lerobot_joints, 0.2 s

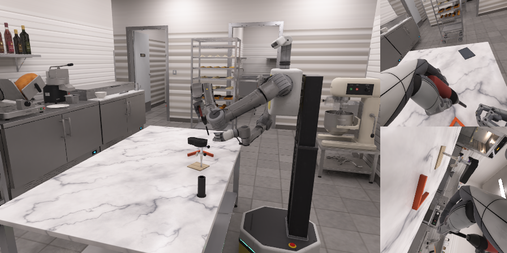R joints 9 26 -68 104 -65 -47 12, 500 -19 865, 93 -26 -25, 28 96 6, 0, tips 19 46 122, 20 57 123, 7 48 69, -11 46 61. L joints 52 26 -38 107 70 -86 17, 581 -21 1038, -28 -7 -96, -49 87 8, 28, tips 15 -29 134, 26 -73 135, 8 -74 135, -11 -68 131. Torso joints 793. Base. Camera 136 1793 1424, 28 -93 -24, -96 -29 0
{"right_j1.pos": 9.2, "right_j2.pos": 25.8, "right_j3.pos": -67.6, "right_j4.pos": 104.0, "right_j5.pos": -65.5, "right_j6.pos": -46.9, "right_j7.pos": 12.1, "right_grip.pos": 0, "right_thumb_x.pos": 18.9, "right_thumb_y.pos": 45.7, "right_thumb_z.pos": 122.0, "right_index_x.pos": 20.0, "right_index_y.pos": 56.9, "right_index_z.pos": 122.6, "right_middle_x.pos": 7.1, "right_middle_y.pos": 48.0, "right_middle_z.pos": 69.0, "right_ring_x.pos": -11.1, "right_ring_y.pos": 46.1, "right_ring_z.pos": 61.0, "left_j1.pos": 51.8, "left_j2.pos": 26.2, "left_j3.pos": -37.7, "left_j4.pos": 107.3, "left_j5.pos": 70.0, "left_j6.pos": -85.5, "left_j7.pos": 16.6, "left_grip.pos": 27, "left_thumb_x.pos": 15.0, "left_thumb_y.pos": -29.0, "left_thumb_z.pos": 133.7, "left_index_x.pos": 25.6, "left_index_y.pos": -72.9, "left_index_z.pos": 135.3, "left_middle_x.pos": 8.0, "left_middle_y.pos": -74.4, "left_middle_z.pos": 134.7, "left_ring_x.pos": -10.9, "left_ring_y.pos": -68.1, "left_ring_z.pos": 130.8, "t1.pos": 793.4, "forward.pos": 0.0, "left.pos": 0.0, "turn_left.pos": 0.0}

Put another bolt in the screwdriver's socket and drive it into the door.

{"right_j1.pos": 9.2, "right_j2.pos": 25.8, "right_j3.pos": -67.6, "right_j4.pos": 103.9, "right_j5.pos": -65.6, "right_j6.pos": -46.9, "right_j7.pos": 12.2, "right_grip.pos": 0, "right_thumb_x.pos": 18.8, "right_thumb_y.pos": 48.9, "right_thumb_z.pos": 120.5, "right_index_x.pos": 20.6, "right_index_y.pos": 53.4, "right_index_z.pos": 121.4, "right_middle_x.pos": 7.1, "right_middle_y.pos": 48.0, "right_middle_z.pos": 69.1, "right_ring_x.pos": -11.1, "right_ring_y.pos": 45.9, "right_ring_z.pos": 61.2, "left_j1.pos": 50.0, "left_j2.pos": 27.5, "left_j3.pos": -39.1, "left_j4.pos": 116.2, "left_j5.pos": 64.6, "left_j6.pos": -86.4, "left_j7.pos": 20.7, "left_grip.pos": 13, "left_thumb_x.pos": 14.0, "left_thumb_y.pos": -71.0, "left_thumb_z.pos": 114.7, "left_index_x.pos": 22.2, "left_index_y.pos": -47.0, "left_index_z.pos": 125.2, "left_middle_x.pos": 7.2, "left_middle_y.pos": -58.2, "left_middle_z.pos": 128.5, "left_ring_x.pos": -10.9, "left_ring_y.pos": -68.0, "left_ring_z.pos": 130.9, "t1.pos": 793.9, "forward.pos": 0.0, "left.pos": 0.0, "turn_left.pos": 0.0}
